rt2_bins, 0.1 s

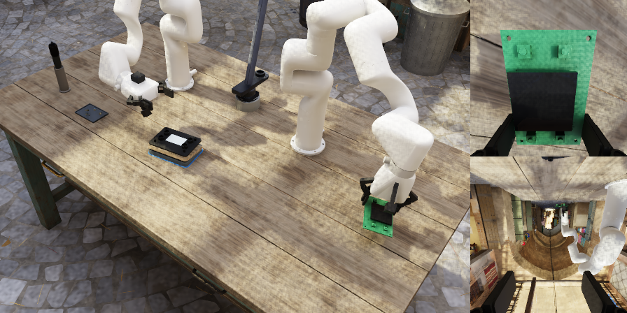R 418 -44 989, -1 100 0, -100 -1 -1, 87. L 254 698 846, 9 -16 -98, 40 -90 18, 84. Camera 1282 988 1878, -59 -48 -65, -63 77 0

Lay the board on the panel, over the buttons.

0 128 128 128 128 128 128 5 132 110 131 126 125 116 42
